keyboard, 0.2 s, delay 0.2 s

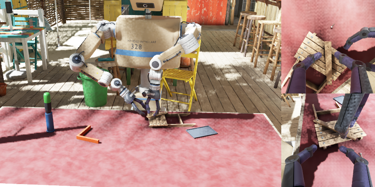R 26 783 1667, 74 65 -19, -24 0 -97, 58, tips 0 -37 146, 0 37 147. L 69 765 1601, -9 99 -8, -66 0 75, 32, tips 0 24 146, 0 -24 147. Base. Camera 828, 0 37 93, 100 0 0

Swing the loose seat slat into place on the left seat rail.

R> x1 L> f6 e1 x2
